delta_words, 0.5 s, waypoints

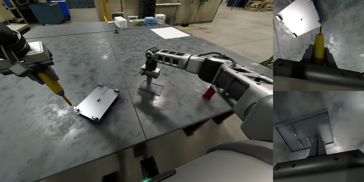R 87 446 496, 0 100 0, -87 0 49, 2. L -314 216 262, -14 95 27, -88 0 -48, 34. Base. Head -18 47. Camera 461, 0 73 68, 100 0 0

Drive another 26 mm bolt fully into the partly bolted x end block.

R left 11 up 20 near 16 tipnear 5 cw 4 tipleft 3 close 2 L down 9 tipaway 0 close 34 B500500500 E500500
